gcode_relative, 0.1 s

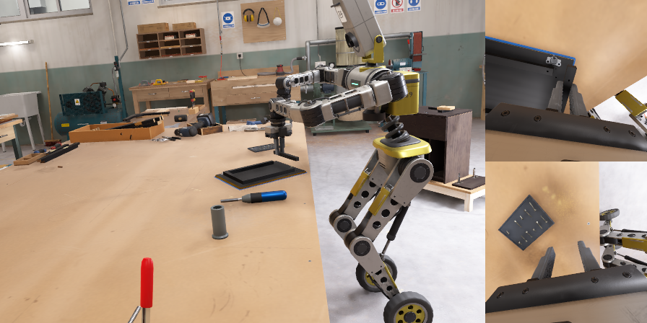R 353 -354 123, 1 0 -100, -99 14 -1, 45. L 429 -78 59, 0 0 -100, -91 -41 0, 14. Base. Camera 696 1739 521, -5 -96 -26, -99 8 -8

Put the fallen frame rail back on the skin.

T2 G91 G1 X2.3 Y5.9 Z-1.1 A0.0 B0.0 C0.0 S0.0
